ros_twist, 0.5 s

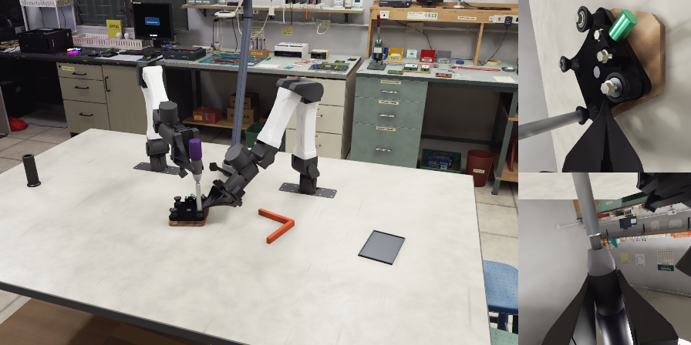R 390 37 188, 56 82 -14, -83 56 -1, 31. L 348 35 42, 63 -49 -60, -47 37 -80, 0. Camera 1578 656 777, -86 -30 -41, -33 94 -1

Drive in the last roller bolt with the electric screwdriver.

right_twist: {linear: {x: -0.004, y: -0.003, z: 0.053}, angular: {x: 0.09, y: -0.11, z: 0.00}}
right_gripper: {position: 0.021}
left_twist: {linear: {x: 0.000, y: 0.000, z: 0.000}, angular: {x: 0.00, y: 0.00, z: 0.00}}
left_gripper: {position: 0.000}
